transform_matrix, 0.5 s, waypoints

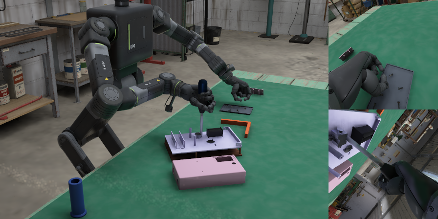R 493 -181 182, 70 -70 -10, 69 71 -14, 0, tips 16 48 122, 23 59 124, 5 52 124, -10 37 75, -22 36 73. L 463 330 35, 28 -23 -93, -62 -78 1, 2, tips 17 -35 107, 18 -60 108, 7 -44 74, -10 -40 66, -22 -39 60. Base. Camera 1030 -1446 719, -46 81 -37, 87 49 -1
right matrix: -0.171 0.689 0.704 0.493 -0.027 0.711 -0.702 -0.181 -0.985 -0.139 -0.103 0.182; gripper: 0.000; thumb: 0.016 0.048 0.122; index: 0.023 0.059 0.124; middle: 0.005 0.052 0.124; ring: -0.010 0.037 0.075; little: -0.022 0.036 0.073
left matrix: 0.733 -0.621 0.278 0.463 -0.578 -0.784 -0.227 0.330 0.358 0.006 -0.934 0.035; gripper: 0.002; thumb: 0.017 -0.035 0.107; index: 0.018 -0.060 0.108; middle: 0.007 -0.044 0.074; ring: -0.010 -0.040 0.066; little: -0.022 -0.039 0.060
base: 0.000 0.000 0.000

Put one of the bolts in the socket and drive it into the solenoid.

right matrix: -0.170 0.690 0.703 0.489 -0.027 0.710 -0.703 -0.179 -0.985 -0.139 -0.102 0.182; thumb: 0.016 0.053 0.120; index: 0.023 0.057 0.124; middle: 0.005 0.049 0.123; ring: -0.010 0.041 0.066; little: -0.021 0.039 0.060
left matrix: 0.733 -0.621 0.278 0.463 -0.578 -0.784 -0.227 0.330 0.358 0.006 -0.934 0.034
